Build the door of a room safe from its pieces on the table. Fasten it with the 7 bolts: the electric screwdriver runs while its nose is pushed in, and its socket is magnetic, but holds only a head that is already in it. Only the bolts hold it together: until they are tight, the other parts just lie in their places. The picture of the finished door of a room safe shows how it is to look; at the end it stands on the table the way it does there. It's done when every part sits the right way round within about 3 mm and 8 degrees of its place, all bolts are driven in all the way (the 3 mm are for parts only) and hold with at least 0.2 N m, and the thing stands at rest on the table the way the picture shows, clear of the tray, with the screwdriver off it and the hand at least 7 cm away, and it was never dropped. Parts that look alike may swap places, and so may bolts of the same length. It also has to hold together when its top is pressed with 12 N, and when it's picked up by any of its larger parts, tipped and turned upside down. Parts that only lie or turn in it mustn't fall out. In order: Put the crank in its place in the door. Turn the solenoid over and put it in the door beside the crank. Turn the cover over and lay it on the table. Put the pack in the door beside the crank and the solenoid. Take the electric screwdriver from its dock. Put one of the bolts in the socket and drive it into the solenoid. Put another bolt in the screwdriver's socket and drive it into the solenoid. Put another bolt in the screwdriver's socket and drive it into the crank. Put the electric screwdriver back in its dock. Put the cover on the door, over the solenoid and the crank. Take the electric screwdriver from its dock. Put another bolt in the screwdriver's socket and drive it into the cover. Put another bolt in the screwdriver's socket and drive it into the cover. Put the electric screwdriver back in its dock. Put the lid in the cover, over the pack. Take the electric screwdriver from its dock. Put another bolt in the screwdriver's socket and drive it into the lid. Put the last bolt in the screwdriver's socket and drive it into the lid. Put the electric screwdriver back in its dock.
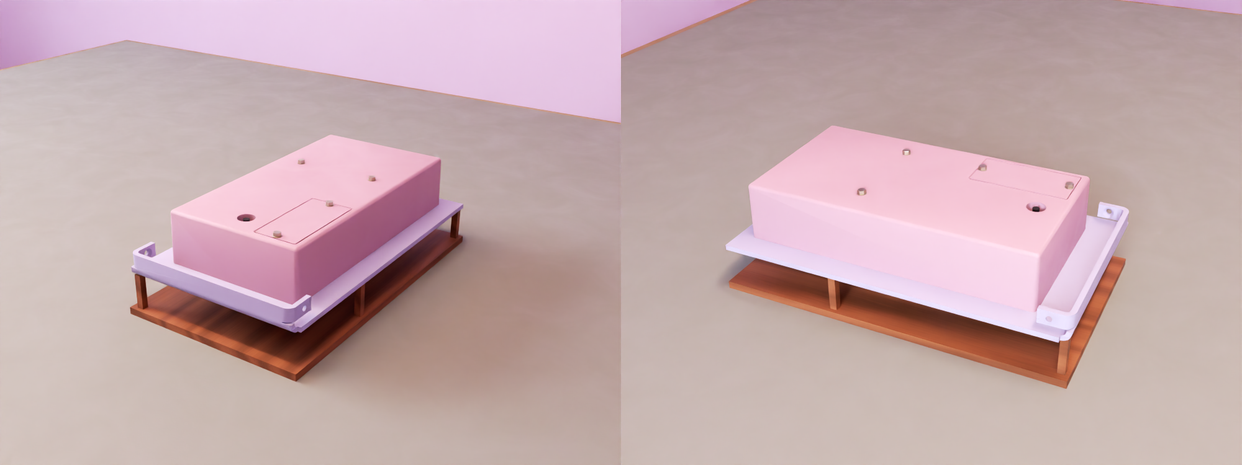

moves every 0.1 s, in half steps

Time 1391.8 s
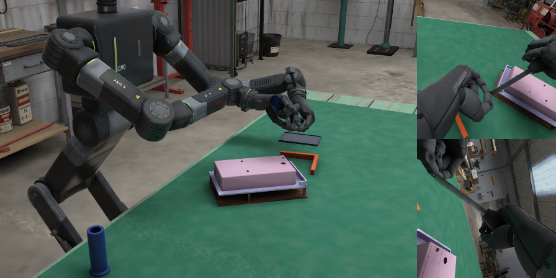C521 R561629612542560432588453513000t516544623i523552625m506550624r490537575l477536573e461612585 L570645645448563443420487558000t519461607i519449608m506455563r490457556l478458551e505629710

L497494497
hold
hold
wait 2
L497498497
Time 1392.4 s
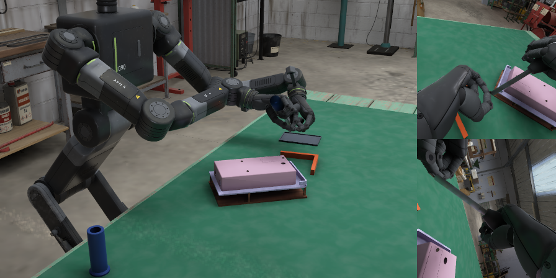C521 R561629612542560432587453513000t516544623i523552625m506550624r490537575l477536573e461612585 L570645645448563443420487558000t519461607i519449608m506455563r490457556l478458551e505629710

hold
Lt501485489
L496496498
hold
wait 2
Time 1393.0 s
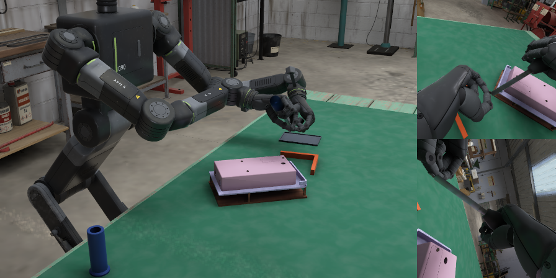C521 R561629612542560432588453513000t516544623i523552625m506550624r490537575l477536573e461612585 L570645645448563442420487558000t518461607i519449608m506455563r490457556l478458551e505629710

L494494497
L492492494
L492490491
L492492491
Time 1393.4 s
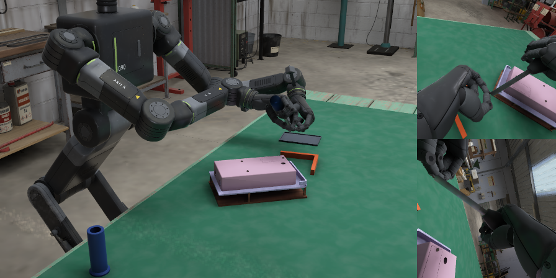C521 R561629612542560432588453513000t516544623i523552625m506550624r490537575l477536573e461612585 L569644644448563443420487558000t518461606i519449608m506455563r490457556l478458551e505629710

L492490491
L492490491
hold
hold
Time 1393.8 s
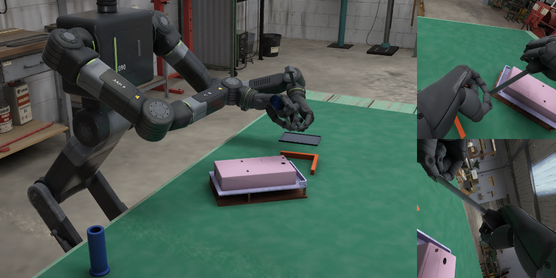C521 R561628612542561433587453513000t516544623i523552625m506550624r490537575l477536573e461612584 L569644644448563443420487558000t517461606i519449608m506455563r490457556l478458551e505630710

R497500503499502501500
hold
hold
hold
